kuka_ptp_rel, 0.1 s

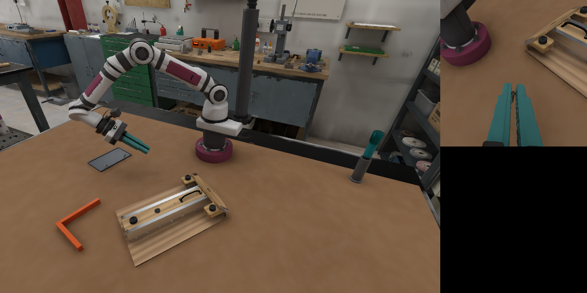R joints 45 53 82 -25 116 -9, 250 -168 121, -35 70 -62, 94 26 -24, 6. Camera 785 336 599, -78 -30 -55, -39 92 4

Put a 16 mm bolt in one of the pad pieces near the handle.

PTP_REL {A1 -2.71, A2 1.95, A3 0.37, A4 -0.85, A5 3.85, A6 -4.53}
GRIP(3.2)
